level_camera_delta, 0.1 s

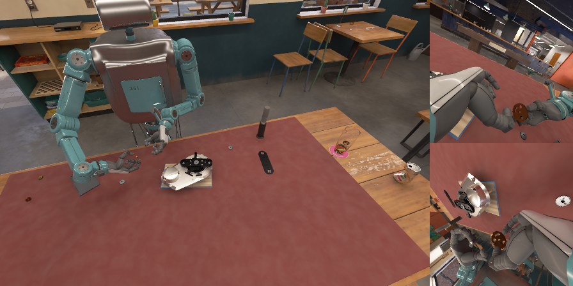R -365 715 623, 66 -26 70, 29 95 8, 22, tips 16 21 107, 17 72 108, 6 45 63. L -309 692 637, -72 38 -59, -64 0 77, 33, tips 15 -14 109, 16 -80 110, 6 -44 74. Base. Camera 850, 0 71 70, 100 -1 0

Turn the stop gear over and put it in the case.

R509496499513509503485t500505498i501493498m500500500 L484507497500503500501t500500500i500500500m500500500 B500500500
